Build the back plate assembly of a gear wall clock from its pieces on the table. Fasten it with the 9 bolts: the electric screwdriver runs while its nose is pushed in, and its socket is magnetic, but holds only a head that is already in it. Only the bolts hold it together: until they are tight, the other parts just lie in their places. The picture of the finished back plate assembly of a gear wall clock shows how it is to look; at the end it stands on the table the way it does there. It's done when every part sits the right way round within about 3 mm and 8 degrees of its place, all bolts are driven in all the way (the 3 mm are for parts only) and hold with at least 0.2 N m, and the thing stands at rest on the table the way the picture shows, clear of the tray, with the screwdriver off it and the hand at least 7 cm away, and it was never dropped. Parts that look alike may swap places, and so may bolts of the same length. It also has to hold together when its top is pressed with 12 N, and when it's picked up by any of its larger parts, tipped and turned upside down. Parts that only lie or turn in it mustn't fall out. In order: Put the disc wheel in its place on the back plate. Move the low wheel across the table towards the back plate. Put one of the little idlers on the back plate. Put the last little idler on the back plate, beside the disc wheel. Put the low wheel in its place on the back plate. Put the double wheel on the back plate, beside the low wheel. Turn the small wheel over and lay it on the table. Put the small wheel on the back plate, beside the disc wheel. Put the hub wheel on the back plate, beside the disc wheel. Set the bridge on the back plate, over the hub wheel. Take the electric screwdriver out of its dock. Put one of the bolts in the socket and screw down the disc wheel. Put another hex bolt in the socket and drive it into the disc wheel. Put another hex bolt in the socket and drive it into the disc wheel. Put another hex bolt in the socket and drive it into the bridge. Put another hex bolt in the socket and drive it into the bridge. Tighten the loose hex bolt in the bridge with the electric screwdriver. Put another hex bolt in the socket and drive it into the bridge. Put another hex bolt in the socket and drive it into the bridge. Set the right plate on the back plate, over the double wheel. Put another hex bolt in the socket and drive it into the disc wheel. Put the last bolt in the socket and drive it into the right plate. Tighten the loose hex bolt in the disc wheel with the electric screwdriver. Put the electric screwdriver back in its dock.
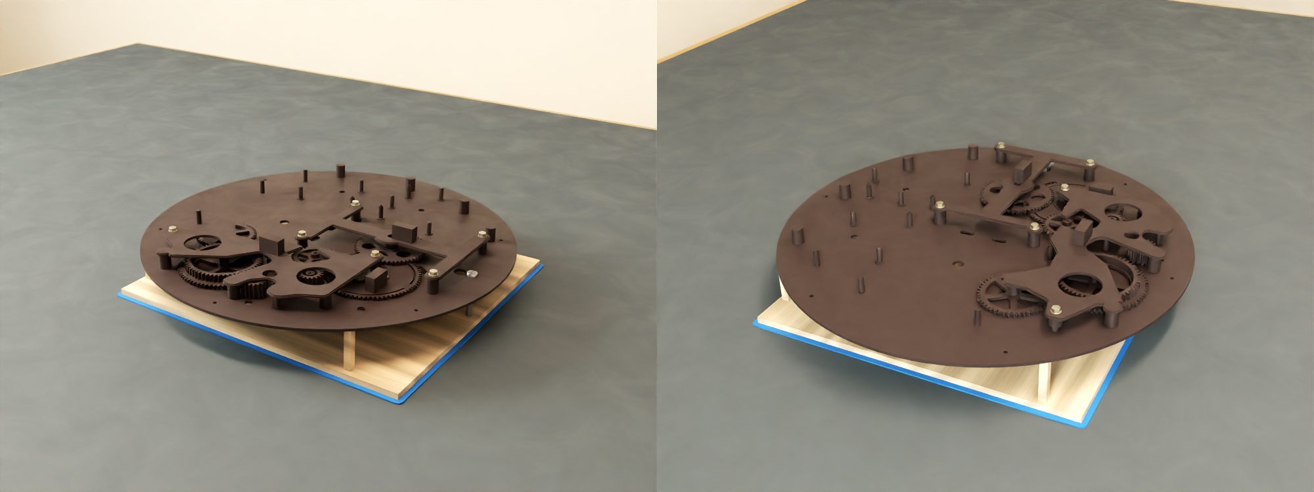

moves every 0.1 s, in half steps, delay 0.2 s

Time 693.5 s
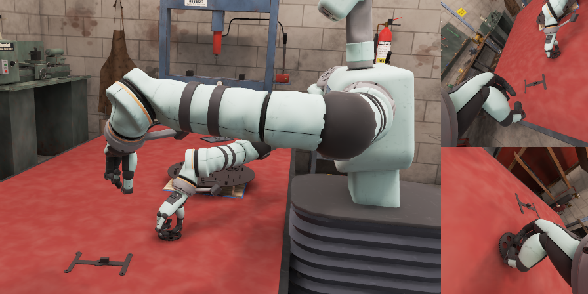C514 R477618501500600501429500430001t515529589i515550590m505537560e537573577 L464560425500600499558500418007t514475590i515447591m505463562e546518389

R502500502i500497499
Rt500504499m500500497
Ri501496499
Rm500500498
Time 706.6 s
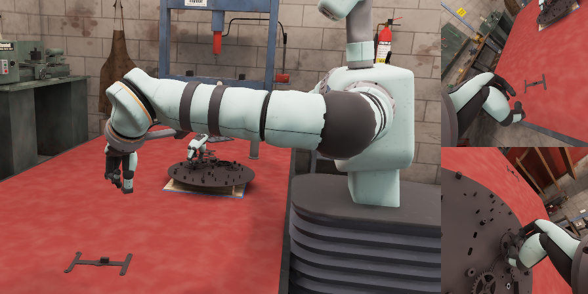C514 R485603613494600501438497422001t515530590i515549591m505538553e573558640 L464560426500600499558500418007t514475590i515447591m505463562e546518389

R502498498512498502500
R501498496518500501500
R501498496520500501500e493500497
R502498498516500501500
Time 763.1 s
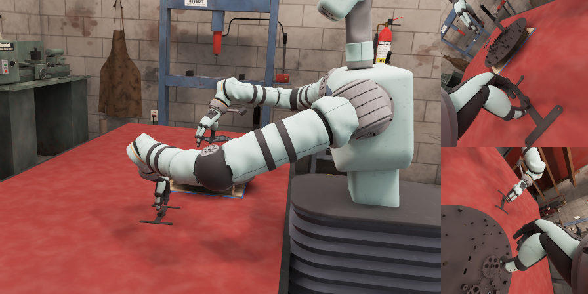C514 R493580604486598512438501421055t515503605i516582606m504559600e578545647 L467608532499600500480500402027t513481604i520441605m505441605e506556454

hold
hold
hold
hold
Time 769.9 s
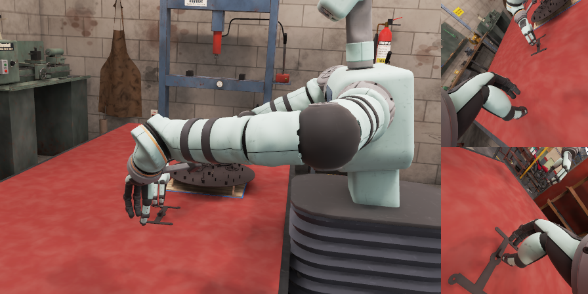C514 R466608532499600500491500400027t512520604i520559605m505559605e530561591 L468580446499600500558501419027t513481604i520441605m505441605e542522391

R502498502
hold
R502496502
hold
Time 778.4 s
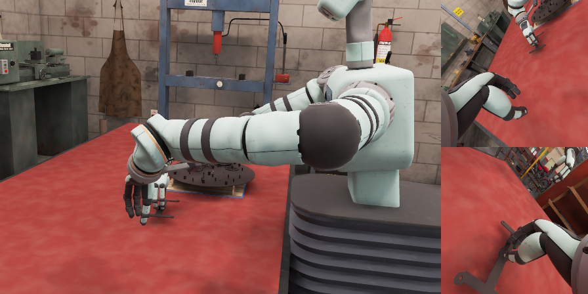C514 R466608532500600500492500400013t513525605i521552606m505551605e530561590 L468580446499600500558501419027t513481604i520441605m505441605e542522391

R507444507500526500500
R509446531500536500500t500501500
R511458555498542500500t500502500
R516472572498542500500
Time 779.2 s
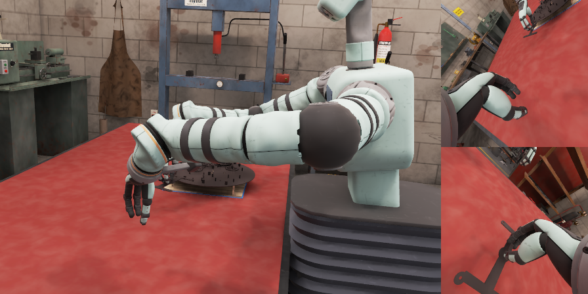C514 R471594552499600500443500418013t513525605i521552606m505551605e540559616 L468580446499600500558501419027t513481604i520441605m505441605e542522391

R516498583500544498500
R514496583500544500500e545500541
R516496583500542500500
R518496584500542500500
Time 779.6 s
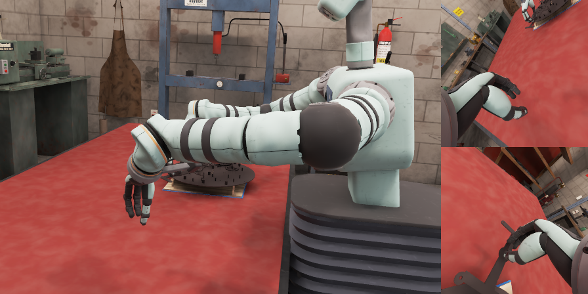C514 R474594570499600500418500442013t513525605i521552606m505551605e551559627 L468580446499600500558501419027t513481604i520441605m505441605e542522391

R518496584500544500500
R520496582502544500500
R522496582502544500500
R519498580500542500500t500501499
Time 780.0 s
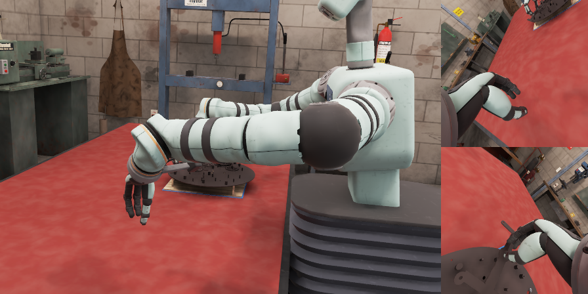C514 R477594589499600500404499472013t513525605i521552606m505551605e562557636 L468580446499600500558501419027t513481604i520441605m505441605e542522391

R514498575500540500500
R513500569502538500500
R512500563502532500500t500503500
R510506551500526500500
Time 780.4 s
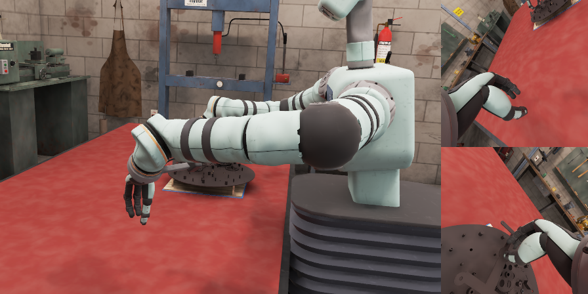C514 R481594605499600500400499503014t513525604i521552606m505551605e569554641 L468580446499600500558501419027t513481604i520441605m505441605e542522391

R510512537500520500500
R506514521i499498499
R501514508
R500510500502500500500t501502499
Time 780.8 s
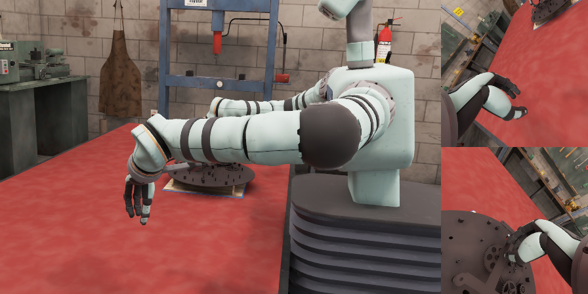C514 R482596614500600500402500518013t512525605i520552606m505551605e573554642 L468580446499600500558501419027t513481604i520441605m505441605e542522391

hold
Rt501501500i500499500
Rt501502500i500498500
hold
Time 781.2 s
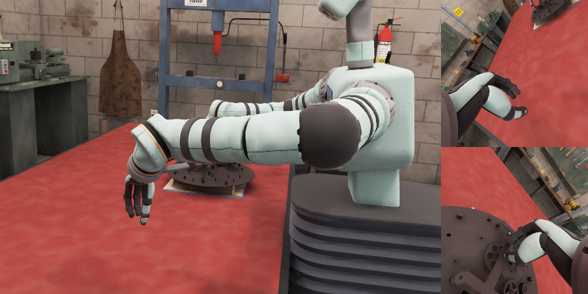C514 R482598614500600501402500518013t513525604i520552605m505551605e573555642 L468580446499600500558501419027t513481604i520441605m505441605e542522391

Rt500503499
Rt500502499
hold
hold
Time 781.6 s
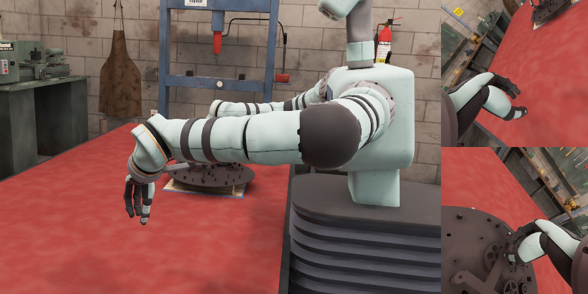C514 R482598614500600501402500518013t513525604i520552606m505551605e573555642 L468580446499600500558501419027t513481604i520441605m505441605e542522391

hold
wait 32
R504500499
R504502497
R502502498
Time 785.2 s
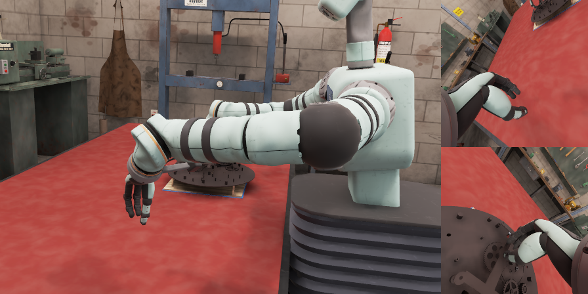C514 R482598614500600501402500518013t513525604i520552606m505551605e573555642 L468580446499600500558501419027t513481604i520441605m505441605e542522391

R502504500500498500500
R502504500
R502504500
R502504500
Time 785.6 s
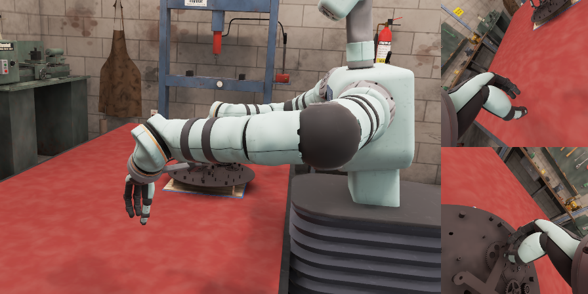C514 R482600613500600501401500517013t513525604i520552606m505551605e573556641 L468580446499600500558501419027t513481604i520441605m505441605e542522391

R502504500
hold
hold
Rt500502500i500500499
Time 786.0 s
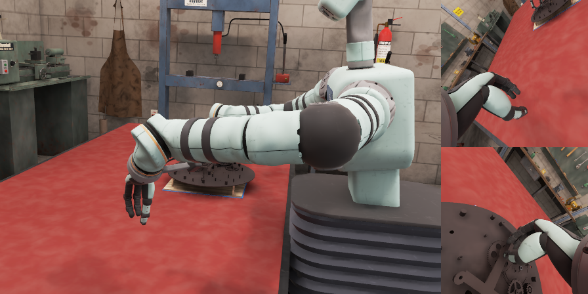C514 R482601613500600501401500517012t513526604i520551606m505551605e573557641 L468580446499600500558501419027t513481604i520441605m505441605e542522391

R502498500
hold
hold
hold
hold
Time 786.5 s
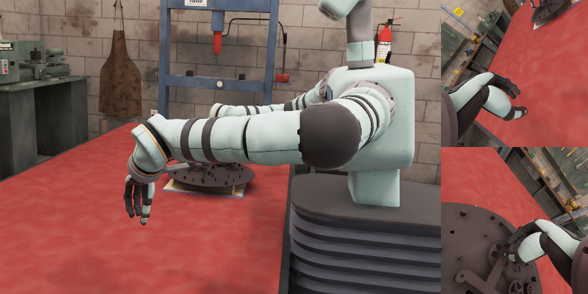C514 R482601613500600501401500517011t513527604i520551605m505551605e573557641 L468580446499600500558501419027t513481604i520441605m505441605e542522391

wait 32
R504496497
hold
hold
hold
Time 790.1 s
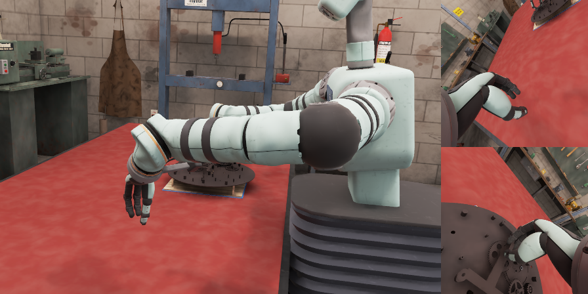C514 R482601613500600501401500517011t513527604i520551605m505551605e573557641 L468580446499600500558501419027t513481604i520441605m505441605e542522391

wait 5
Rt500498500i500502500m501502500
Rt500495500i500506500m501506500
Rt500493500i500508500m500508500
Rt500494500
hold
hold
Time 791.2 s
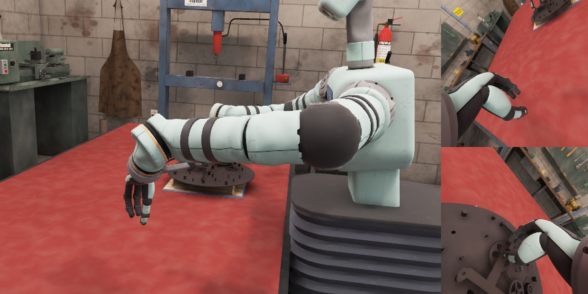C514 R482601613500600501401500517022t513522604i520557605m505557605e573557641 L468580446499600500558501419027t513481604i520441605m505441605e542522391

R502494500
R504488499
R504484499
R502480500
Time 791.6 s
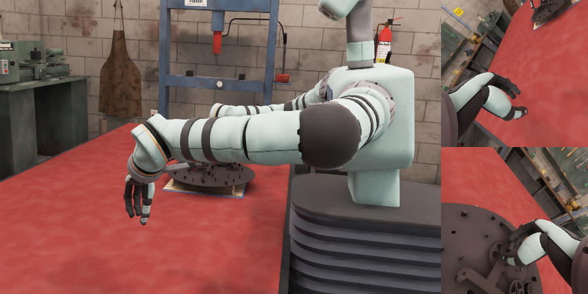C514 R483601613500600501401500517026t513520604i520559605m505559605e573556641 L468580446499600500558501419027t513481604i520441605m505441605e542522391

R502474500500498500500
R502474502
R502482502
hold
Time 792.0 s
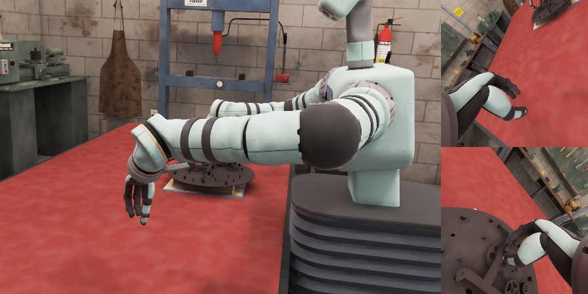C514 R483596613500600501401500516026t513520604i520559605m505559605e573554642 L468580446499600500558501419027t513481604i520441605m505441605e542522391

hold
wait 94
R502498500
R500502500
R498510500498498500500
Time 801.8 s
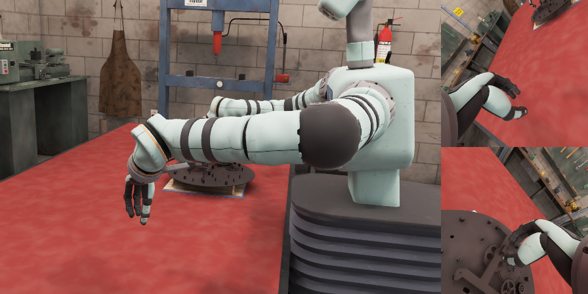C514 R483595613500600501401500516026t513520604i520559605m505559605e573554642 L468580446499600500558501419027t513481604i520441605m505441605e542522391

R498516502
R498518502500498500500
R498516500
R500512500
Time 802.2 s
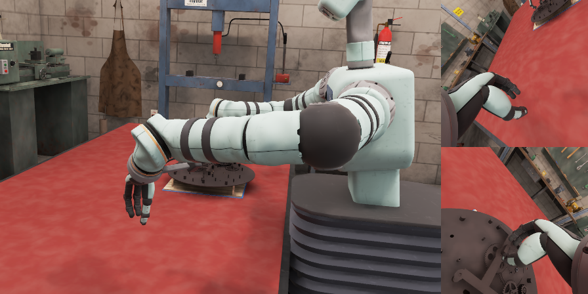C514 R482598613500600500401500515026t513520604i520559605m505559605e573555641 L468580446499600500558501419027t513481604i520441605m505441605e542522391

hold
hold
Ri500501500
R502498500t500504500i500497500m500496500
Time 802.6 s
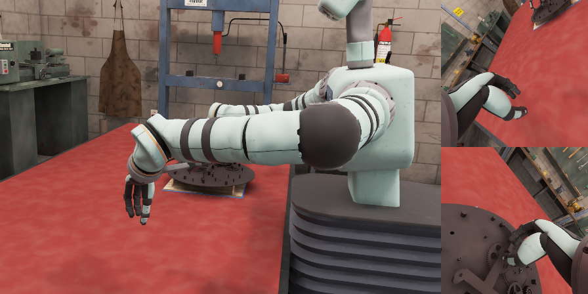C514 R482601613500600500401500515026t513520604i520559605m505559605e573556641 L468580446499600500558501419027t513481604i520441605m505441605e542522391

hold
Rm500496500
Rt500503500i500497500m500496500
Rt500503500
Ri500497500
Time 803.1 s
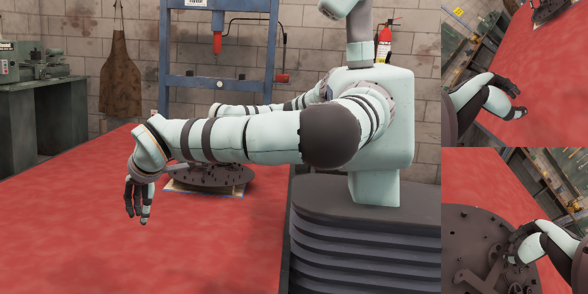C514 R482601613500600500401500515019t513524604i520556605m505555605e573556641 L468580446499600500558501419027t513481604i520441605m505441605e542522391

Ri500497500
Ri499501501
Rm500499500
Ri500501500
Rt500501500
hold
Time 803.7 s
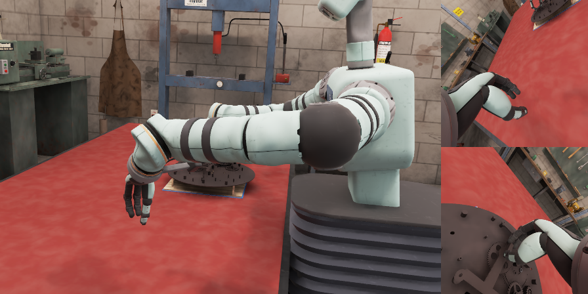C514 R482601613500600500401500515014t513526604i520554605m505552605e573556641 L468580446499600500558501419027t513481604i520441605m505441605e542522391

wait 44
R502496500
R502494500
R504494501
R506496501
R506498501
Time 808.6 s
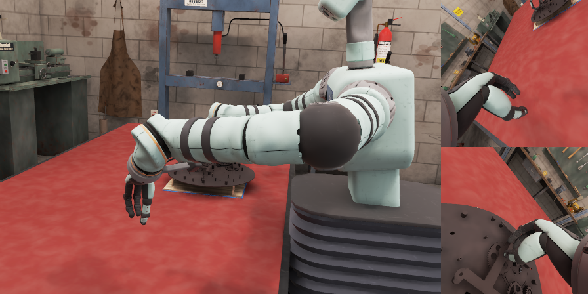C514 R482600613500600501401500515014t513527604i520554605m505551605e573556641 L468580446499600500558501419027t513481604i520441605m505441605e542522391

R506498501
hold
R502500502
R502498500
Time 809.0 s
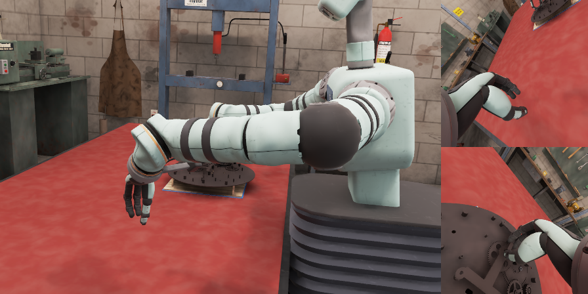C514 R483600613500600500401500515014t513527604i520555605m505551605e573556641 L468580446499600500558501419027t513481604i520441605m505441605e542522391

hold
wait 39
R502496500
R502494500
hold
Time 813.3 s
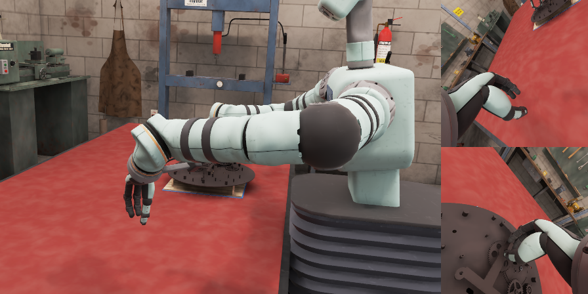C514 R483600613500600500401500515014t513527604i520555605m505551605e573556641 L468580446499600500558501419027t513481604i520441605m505441605e542522391

R502494502500498500500
hold
R502498502
hold
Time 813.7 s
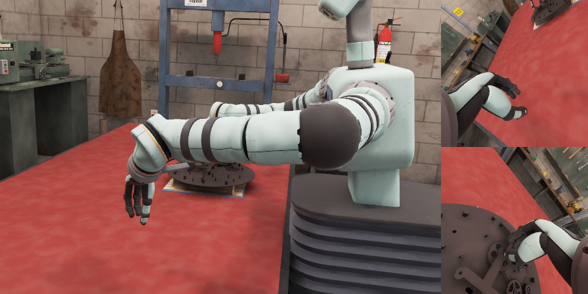C514 R483600613500600501401500514014t513527604i520555605m505551605e573556642 L468580446499600500558501419027t513481604i520441605m505441605e542522391

hold
hold
R502498500
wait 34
Rt500498500i500501500m501503500
Rt500494500i500503500m501506500
Rt500493500i500504500m500507500
hold
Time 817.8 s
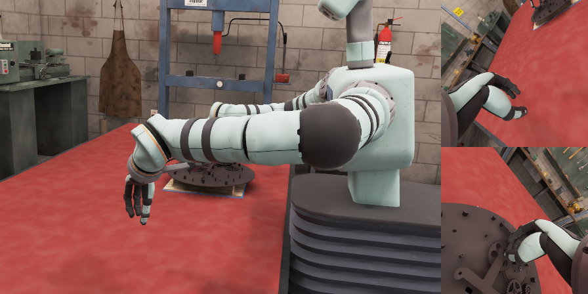C514 R483600613500600501401500514015t513526604i520555605m505553605e573556642 L468580446499600500558501419027t513481604i520441605m505441605e542522391

hold
hold
R502492500
R502486500
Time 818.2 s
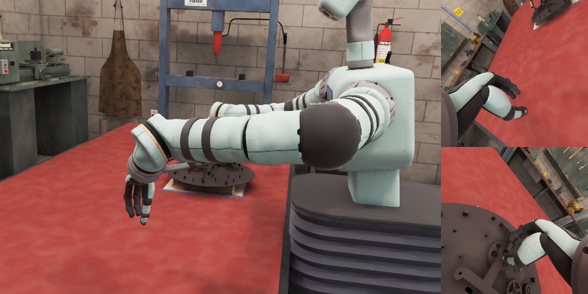C514 R483600613500600501401500514026t513520604i520559605m505559605e573556642 L468580446499600500558501419027t513481604i520441605m505441605e542522391

R502482500
R504480499
R504476501
R502476502
